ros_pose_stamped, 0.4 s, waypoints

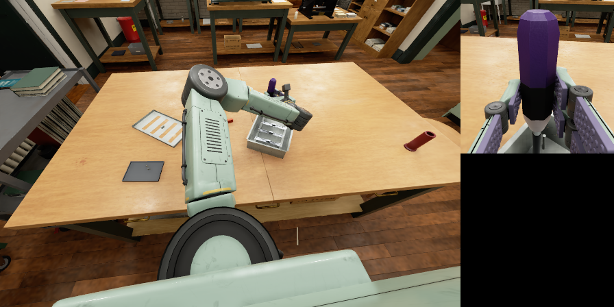R 859 -293 906, 97 9 -21, 9 -100 0, 30. Base. Head -8 54. Camera 228 -10 1334, 58 -8 -81, -14 -99 0
pose: {position: {x: 0.8594, y: -0.2934, z: 0.9063}, orientation: {x: -0.777, y: -0.037, z: -0.628, w: 0.028}}
gripper: {position: 0.0301}
base: {forward: 0.0000, left: 0.0000, turn_left: 0.000}
head: {pan: -0.138, tilt: 0.942}

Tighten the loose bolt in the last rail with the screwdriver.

pose: {position: {x: 0.8559, y: -0.2935, z: 0.9053}, orientation: {x: -0.778, y: -0.037, z: -0.627, w: 0.029}}
gripper: {position: 0.0000}
